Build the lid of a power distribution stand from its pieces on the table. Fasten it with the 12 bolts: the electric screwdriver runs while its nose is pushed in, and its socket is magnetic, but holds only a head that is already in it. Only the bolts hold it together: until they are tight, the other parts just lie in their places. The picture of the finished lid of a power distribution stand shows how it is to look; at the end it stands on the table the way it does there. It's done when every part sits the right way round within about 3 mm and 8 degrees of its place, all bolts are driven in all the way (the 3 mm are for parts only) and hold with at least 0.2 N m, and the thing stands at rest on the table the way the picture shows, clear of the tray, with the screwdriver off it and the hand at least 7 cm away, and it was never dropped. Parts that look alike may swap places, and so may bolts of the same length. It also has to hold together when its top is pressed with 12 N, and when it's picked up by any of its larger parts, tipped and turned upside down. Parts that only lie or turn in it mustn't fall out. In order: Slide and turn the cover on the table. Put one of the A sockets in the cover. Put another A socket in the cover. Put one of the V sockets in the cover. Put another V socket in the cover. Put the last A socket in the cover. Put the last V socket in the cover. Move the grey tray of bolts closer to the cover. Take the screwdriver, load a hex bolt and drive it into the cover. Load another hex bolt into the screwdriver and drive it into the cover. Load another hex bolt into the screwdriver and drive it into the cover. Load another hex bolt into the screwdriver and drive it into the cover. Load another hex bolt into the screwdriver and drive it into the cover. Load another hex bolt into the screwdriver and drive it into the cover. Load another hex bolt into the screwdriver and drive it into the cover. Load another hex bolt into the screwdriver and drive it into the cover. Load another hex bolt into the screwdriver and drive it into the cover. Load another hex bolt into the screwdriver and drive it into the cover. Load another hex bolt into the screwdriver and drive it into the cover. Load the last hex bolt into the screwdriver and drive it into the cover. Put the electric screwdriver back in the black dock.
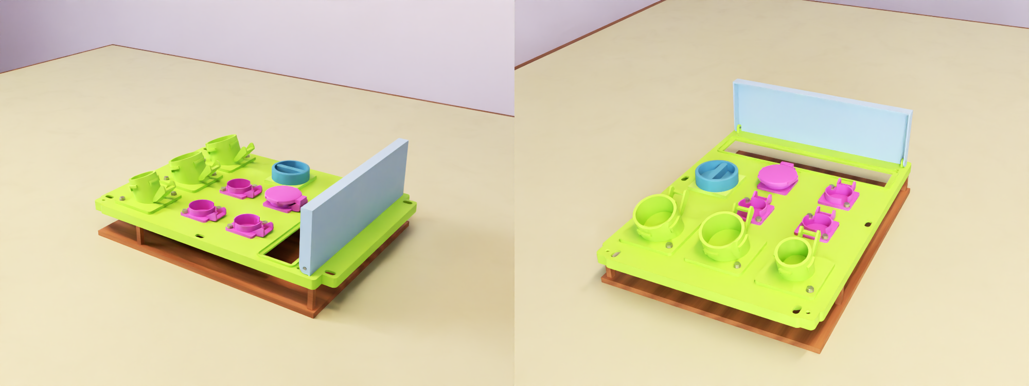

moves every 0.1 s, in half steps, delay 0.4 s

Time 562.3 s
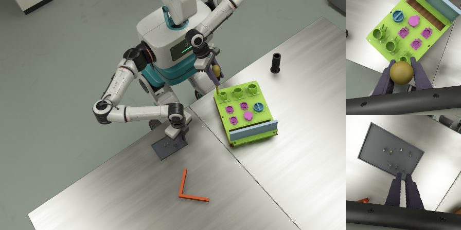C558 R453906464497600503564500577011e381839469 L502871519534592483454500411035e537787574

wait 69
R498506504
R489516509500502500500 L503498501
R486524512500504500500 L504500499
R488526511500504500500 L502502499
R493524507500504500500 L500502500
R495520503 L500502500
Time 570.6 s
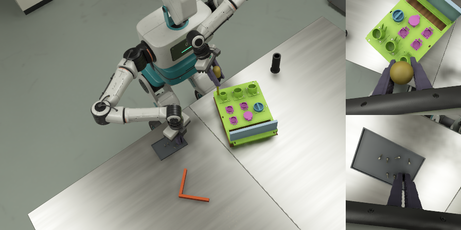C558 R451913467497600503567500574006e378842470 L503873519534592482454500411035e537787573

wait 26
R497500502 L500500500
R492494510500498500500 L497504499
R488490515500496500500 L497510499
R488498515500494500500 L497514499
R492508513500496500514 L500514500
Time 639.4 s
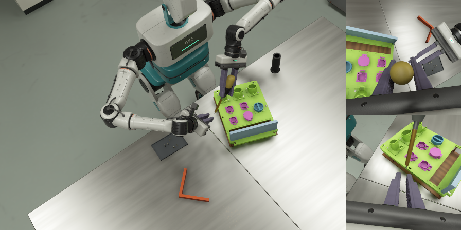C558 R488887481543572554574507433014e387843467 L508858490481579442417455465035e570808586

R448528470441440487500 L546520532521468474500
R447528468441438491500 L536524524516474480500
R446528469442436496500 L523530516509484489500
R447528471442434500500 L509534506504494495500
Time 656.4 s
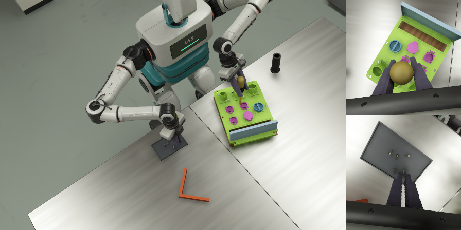C558 R449910463504600498555500584008e372843473 L527875504530592476436500423035e555796575

L500490500500500500500
hold
hold
hold
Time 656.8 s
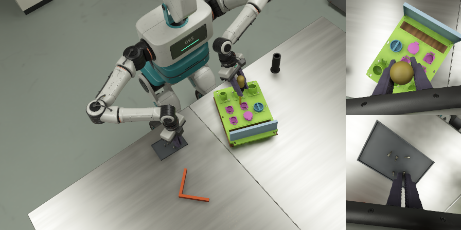C558 R449913463504600498555500584008e371844473 L527874504531592477439500421035e555796575

hold
hold
hold
hold
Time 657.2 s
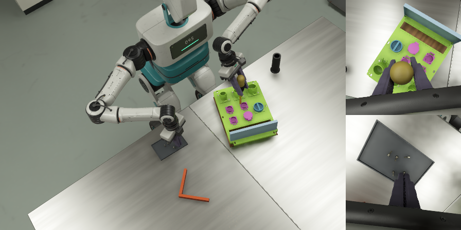C558 R449913463505600498555499584002e371844473 L527873504531592477439500421035e555795575

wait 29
R500498500 L500494500
R503484501502502499500 L500480500
R507468503503510498500 L496466498498496504500
R518466509510526493500 L481462489493486514500
R533472517519542489500 L464466478486476526500
R543478522527558487500 L444470467481464539500
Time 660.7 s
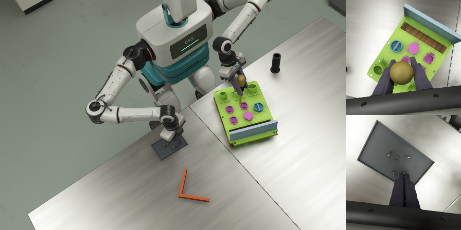C558 R449913463505600498555499583002e371844473 L527872504531592477439500421035e555795575

R551484526532568486500 L431470462478458551500e506510506
R554484527535570488500e509500496 L435472464482460548500
R554482527540570492500 L448478470487468538500
R554482527543570496500 L464496476492482524500
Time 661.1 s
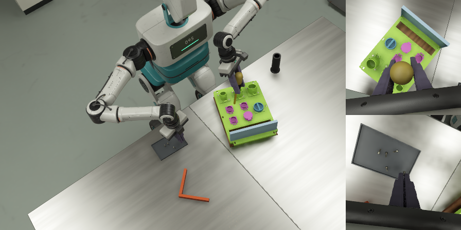C558 R453906465509599504569490571002e372842473 L523866501523594474448489415035e555794577

R552484528547570498500 L477514484498492511500
R552482528549568501500 L490512492499498503500
R552482528550564503500 L496502498
R552482528552560506500e513504494
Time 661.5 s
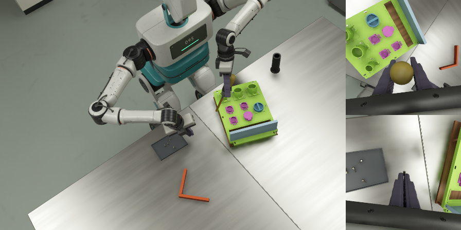C558 R466902472526594524595470514002e375843471 L509860493499594465485465408035e556796577

R553482525554558509500
R545482520550550510500
R537484519541538511500
R526482514526524507500
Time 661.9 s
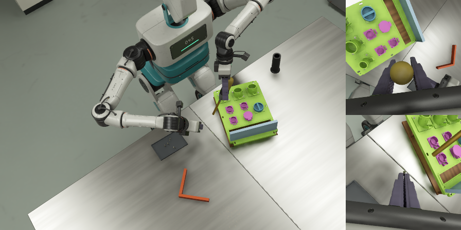C558 R477898477539584539590476463002e378845470 L507862491497593464488464408035e555797575

R517480511511510502500
R507486507
R501494502500500500500
hold
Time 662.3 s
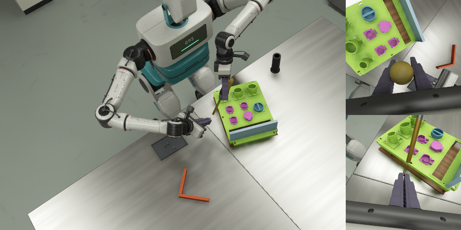C558 R487895482549571551569503428002e381846469 L507862491497593464487464408035e555797575

hold
R500500500
hold
hold
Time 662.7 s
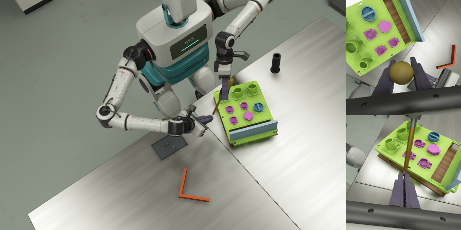C558 R489892483551568552566508425002e382846468 L507862491497593464487464408035e555797575

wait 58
R500498500
R504492502
R507488503
R507488503
R505492504
R502494503
R501496502501498502500
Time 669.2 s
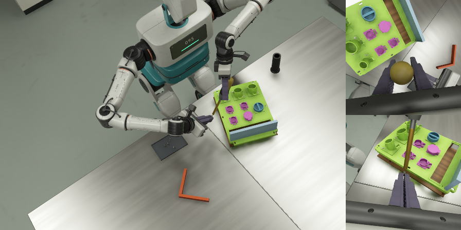C558 R489891483551568552566508425002e382846468 L507862491497593464487464408035e555797575

R503498501505488504500
R503498501511480505500
R501498502512478507500
R501498502509484506500
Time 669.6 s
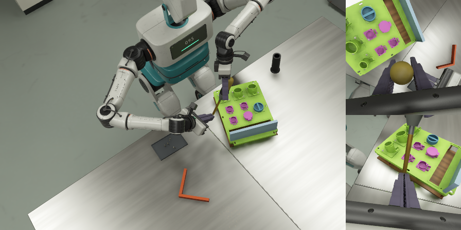C558 R490890484551569552566508425002e383845468 L507862491497593464487464408035e555797575

R501498502500500500500
R501498502494514494500
R500496500494512494500
hold
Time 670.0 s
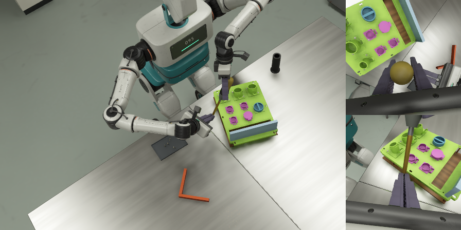C558 R490889484541567562574515435002e391846466 L507862491497593464487464408035e555797575

hold
hold
hold
hold
